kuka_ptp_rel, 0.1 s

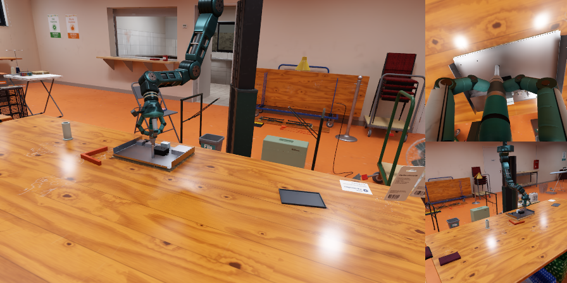R joints -46 20 70 37 -71 114, 347 364 116, -1 0 -100, 28 -96 0, 24, tips 0 -21 135, 18 11 134, -16 9 134. Torso joints 815. Base. Camera 231 1474 494, -12 -93 -34, -99 11 5

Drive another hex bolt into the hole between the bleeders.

GRIP(8.9)
